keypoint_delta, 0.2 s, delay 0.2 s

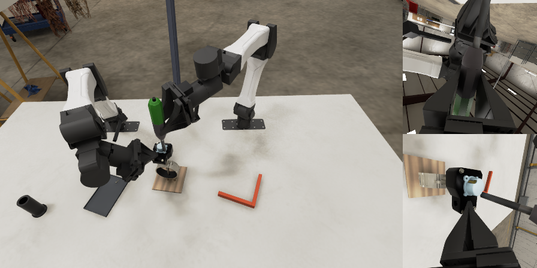R -163 516 380, 70 69 17, 67 -72 17, 0. L -124 403 381, -81 18 -56, 59 14 -80, 30. Camera 717, -3 75 66, 100 3 0

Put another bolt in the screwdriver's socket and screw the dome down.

R500500500 L500502500494500509506503493
